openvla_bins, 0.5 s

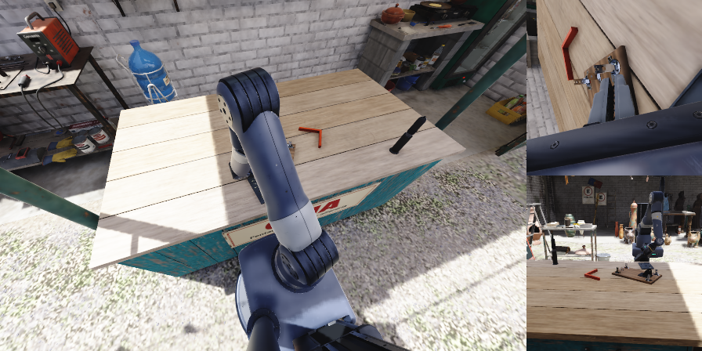R 61 -45 805, 66 -9 75, -10 97 21, 5. Base. Camera 1469, 0 -57 -82

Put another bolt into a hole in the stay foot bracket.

133 116 133 153 123 194 0 128 128 128
